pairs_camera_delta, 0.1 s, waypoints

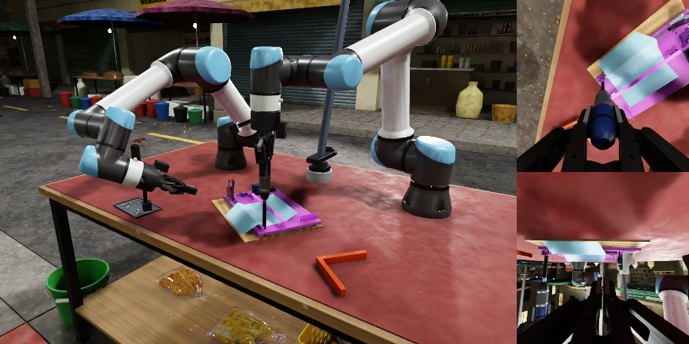R -208 51 1056, 82 29 49, -42 -27 87, 2. L 17 -13 932, -1 95 31, 24 -30 92, 29. Camera 482, 0 -95 -31

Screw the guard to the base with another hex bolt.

R: position x=+9 y=+4 z=+2 rotation rx=+0.5 ry=+0.5 rz=-0.7 grip=-1 | L: position x=+0 y=+2 z=+0 grip=-29
